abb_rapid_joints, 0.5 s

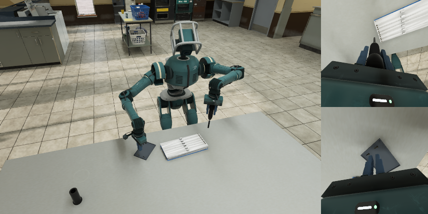R joints 56 60 -55 74 -107 90 78, 497 -462 72, 0 0 -100, -93 -36 0, 8. L joints 104 13 -92 76 -77 95 33, 500 21 265, 0 0 -100, -50 -87 0, 35. Torso joints 354. Base. Camera 1366 -572 999, -79 23 -57, 28 96 0
T_ROB_R: MoveAbsJ [56.5,59.9,-55.1,74.0,-106.7,90.4,78.0], vmax, fine, tool0;
T_ROB_R: g_MoveTo 8.0;
T_ROB_L: MoveAbsJ [104.4,12.8,-92.2,75.7,-76.7,94.6,33.3], vmax, fine, tool0;
T_ROB_L: g_MoveTo 34.6;
Set_torso [354.2];
Set_base [0.0,0.0,0.0];

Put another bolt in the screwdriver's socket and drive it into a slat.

T_ROB_R: MoveAbsJ [55.6,53.1,-53.0,68.6,-111.2,90.3,127.5], vmax, fine, tool0;
T_ROB_R: g_MoveTo 9.0;
T_ROB_L: MoveAbsJ [104.5,12.8,-92.1,75.7,-76.7,94.7,33.3], vmax, fine, tool0;
T_ROB_L: g_MoveTo 0.0;
Set_base [-0.1,-0.2,0.0];
